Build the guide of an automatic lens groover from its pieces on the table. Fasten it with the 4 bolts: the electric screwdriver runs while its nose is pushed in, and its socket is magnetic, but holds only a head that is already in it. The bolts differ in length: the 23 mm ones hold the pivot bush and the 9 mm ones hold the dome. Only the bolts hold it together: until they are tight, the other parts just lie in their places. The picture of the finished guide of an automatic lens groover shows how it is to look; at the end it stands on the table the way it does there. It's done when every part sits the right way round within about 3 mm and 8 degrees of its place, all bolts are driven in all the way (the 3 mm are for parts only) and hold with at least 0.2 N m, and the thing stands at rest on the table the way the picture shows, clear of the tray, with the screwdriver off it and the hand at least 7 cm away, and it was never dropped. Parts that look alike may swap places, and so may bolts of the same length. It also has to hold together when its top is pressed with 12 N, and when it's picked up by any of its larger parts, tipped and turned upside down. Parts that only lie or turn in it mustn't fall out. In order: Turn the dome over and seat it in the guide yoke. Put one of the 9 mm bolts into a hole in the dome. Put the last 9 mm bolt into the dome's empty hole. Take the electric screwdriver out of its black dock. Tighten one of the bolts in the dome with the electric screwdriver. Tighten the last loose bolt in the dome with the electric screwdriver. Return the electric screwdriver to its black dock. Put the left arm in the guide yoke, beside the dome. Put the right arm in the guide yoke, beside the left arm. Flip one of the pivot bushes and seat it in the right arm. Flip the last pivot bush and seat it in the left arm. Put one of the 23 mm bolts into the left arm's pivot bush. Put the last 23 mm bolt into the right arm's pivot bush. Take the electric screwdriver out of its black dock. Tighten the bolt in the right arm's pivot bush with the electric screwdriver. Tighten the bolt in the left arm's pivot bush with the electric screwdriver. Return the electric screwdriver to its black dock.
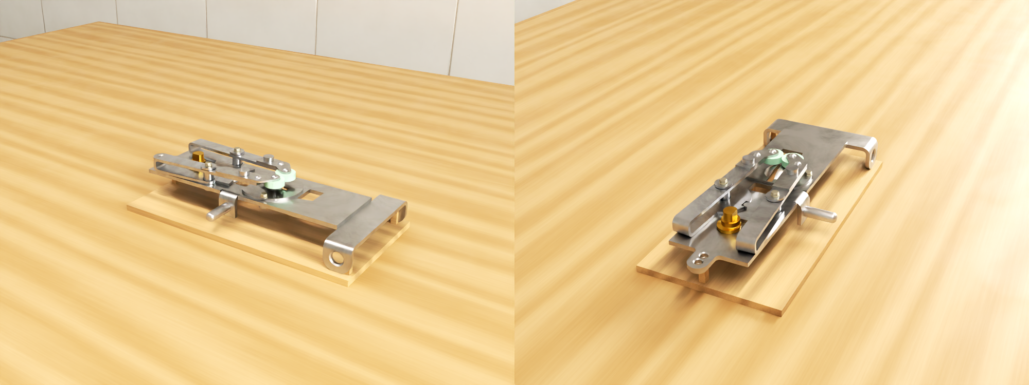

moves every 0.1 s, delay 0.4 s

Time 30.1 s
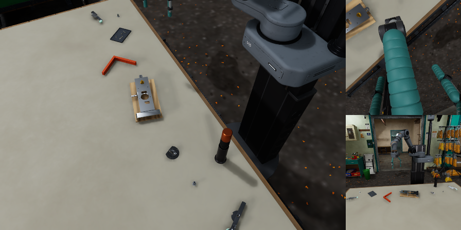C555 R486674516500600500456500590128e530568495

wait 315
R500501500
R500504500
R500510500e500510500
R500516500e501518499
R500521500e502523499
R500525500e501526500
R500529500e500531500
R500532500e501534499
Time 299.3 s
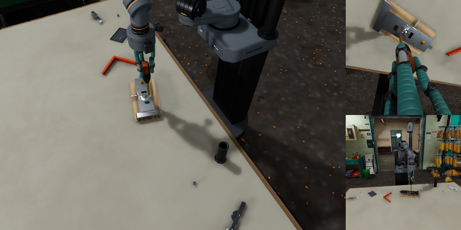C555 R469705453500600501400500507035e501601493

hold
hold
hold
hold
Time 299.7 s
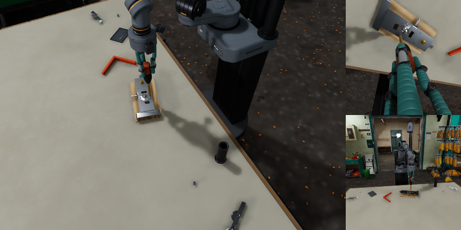C555 R469706454500600501400500507035e501601493

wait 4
R500501500
R500503500
R501505500e500504501
R500499500e500500500
hold
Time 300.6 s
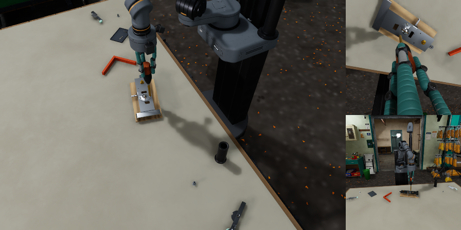C555 R469706454500600501400500507035e501601493

hold
hold
hold
hold
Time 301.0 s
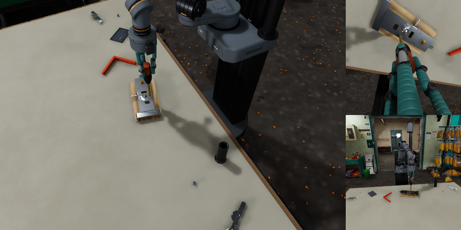C555 R469707454499600500400499507035e501602493

hold
R500502500
hold
R500503500
hold
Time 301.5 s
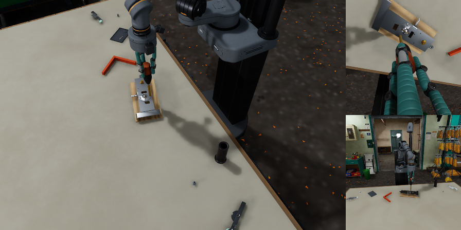C555 R469707454500600501400500507035e501602493

hold
hold
R500503500
hold
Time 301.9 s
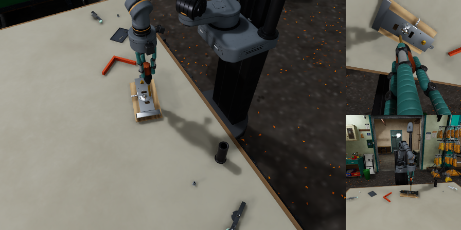C555 R469707454500600501400499507035e501602492

hold
R500503500
hold
hold
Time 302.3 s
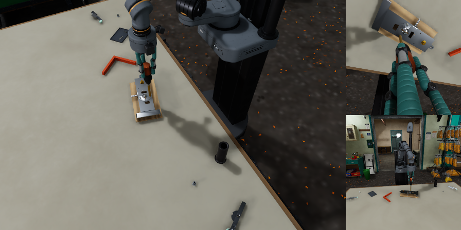C555 R469707454500600501400499507035e500602492

R500503500
hold
hold
hold
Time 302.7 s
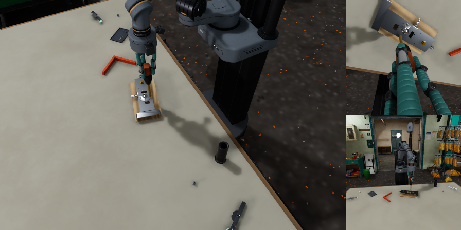C555 R469708454500600501400500507035e500602492

hold
hold
hold
hold
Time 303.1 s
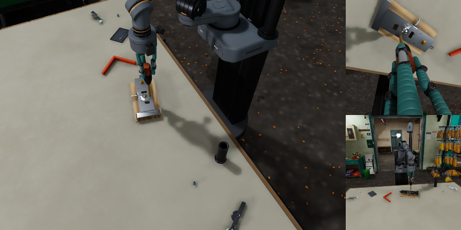C555 R469708454499600501400499507035e500602492

hold
R500503500
hold
hold
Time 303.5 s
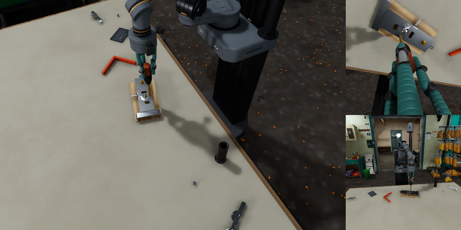C555 R469708454500600501400499507035e500602492

R499503499
hold
hold
R500503500
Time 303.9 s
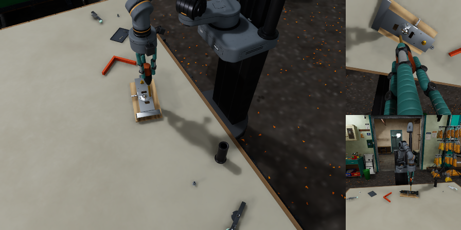C555 R469708454499600501400499507035e500602492

hold
R500503500
hold
R500503500
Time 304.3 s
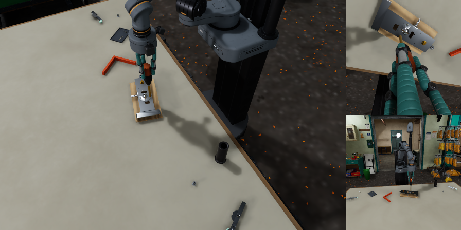C555 R469708454500600501400500507035e500602492

hold
hold
hold
R500503500
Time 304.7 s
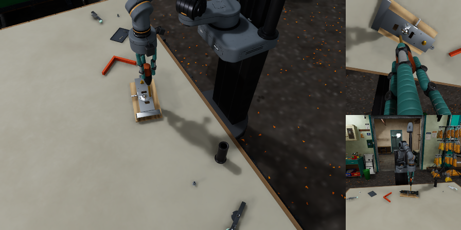C555 R469709454500600501400499507035e500602492

hold
hold
R499503499
hold
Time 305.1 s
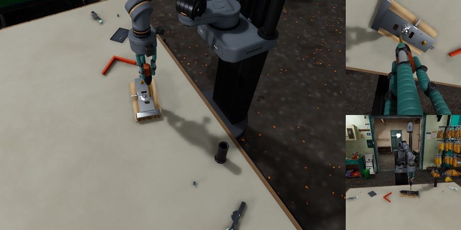C555 R469709454500600501400500507035e500602492

R500503500
hold
hold
hold
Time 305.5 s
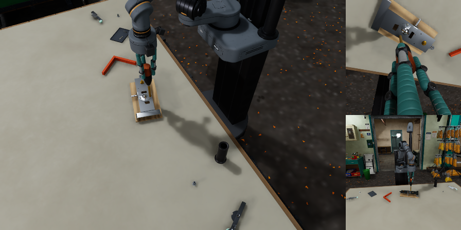C555 R469709454500600501400500507035e500602491

hold
Re501500496
R500501500
R500497499e500494498
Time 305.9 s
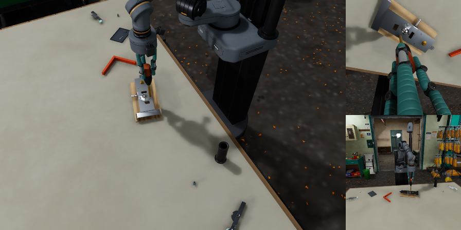C555 R469709454499600501400499506035e500602492

R500491500e498488498
R499488500e498486499
R500490500
hold
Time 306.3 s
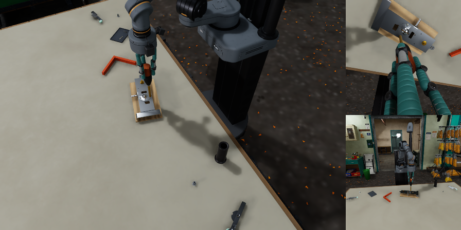C555 R469709454500600501400500507035e501602491

hold
hold
hold
hold
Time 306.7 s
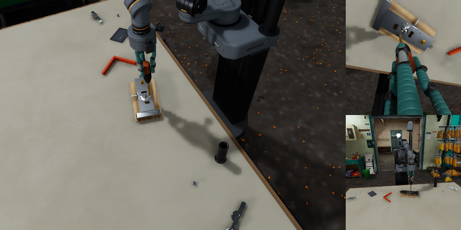C555 R469705454500600501400500507035e500597491

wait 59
R501496500
R502490499
R506485494
R514482485
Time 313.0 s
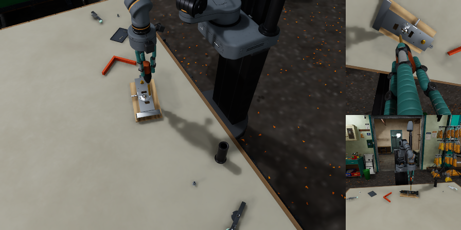C555 R469705454500600501400500507035e500597491

R523483476
R531488468
R535492464
R536493463
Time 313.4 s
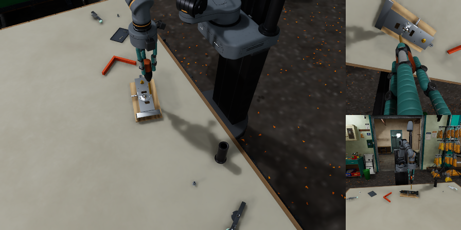C555 R470702453500600500400500507035e502597492

R536492464
R535492464
R535492464
R536493463
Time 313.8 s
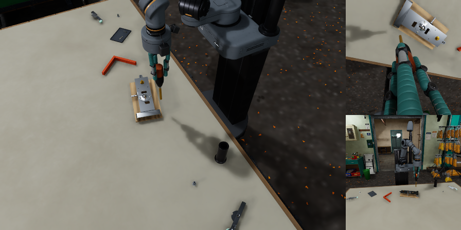C555 R485696438499600501400499507035e509596486

R536492463
R536492464
R536492464
R535493464
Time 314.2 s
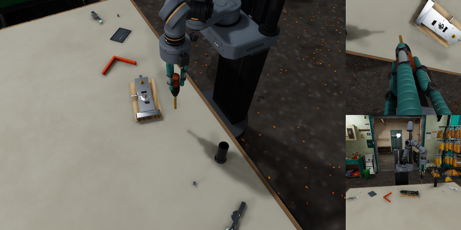C555 R498693424500600501400499507035e515597476

R535493464
R536492463
R536492463
R536493463
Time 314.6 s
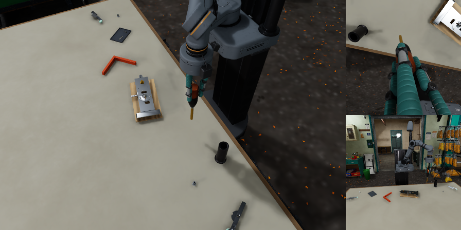C555 R514690408500600501400500507035e523599464

R532497466
R528504470
R521512478
R511519488
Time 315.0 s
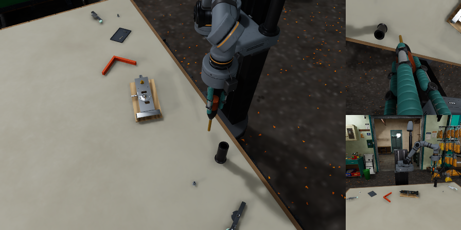C555 R532686390500600502400500507035e531604450

R504526496
R500531500
R499533501
R499533501
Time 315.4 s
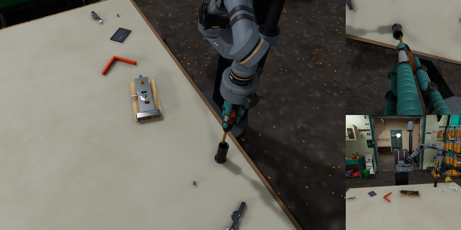C555 R543689379499600502400499507035e540612437

R499529501
R500520501
R500511501
hold
